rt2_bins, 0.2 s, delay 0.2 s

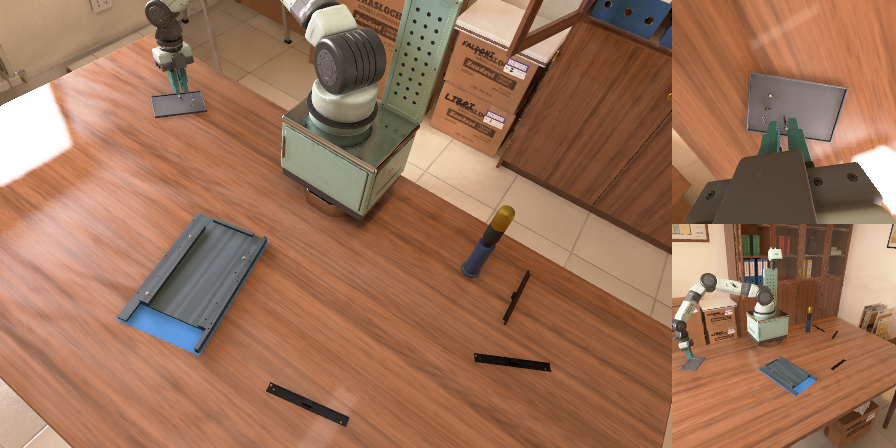R 15 -568 805, 4 13 -99, 96 -27 0, 15. Camera 781 397 1703, -56 -28 -78, -57 81 12

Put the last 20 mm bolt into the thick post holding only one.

0 128 128 122 128 128 128 215
